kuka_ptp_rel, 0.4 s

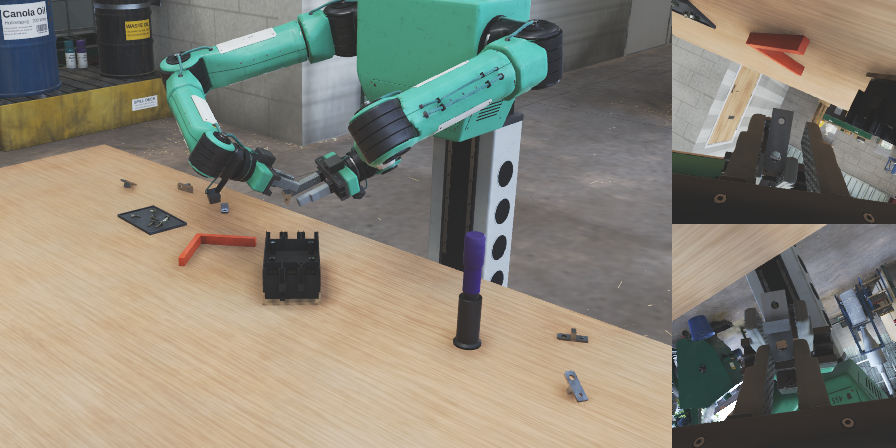R joints 73 34 -93 95 -46 100 -93, 399 -117 896, -88 15 -46, -28 -93 24, 17. L joints 78 -8 -128 125 -2 -109 -43, 376 -116 864, 87 -37 -34, 29 92 -25, 30. Torso joints 614. Camera 1588 1117 1479, -68 -63 -37, -68 73 1

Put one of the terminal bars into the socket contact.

R: PTP_REL {A1 0.12, A2 0.18, A3 0.59, A4 -0.41, A5 -0.17, A6 0.21, A7 -1.08}
R: GRIP(0.0)
L: PTP_REL {A1 -0.19, A2 1.17, A3 0.28, A4 3.44, A5 0.60, A6 -2.69, A7 -0.30}
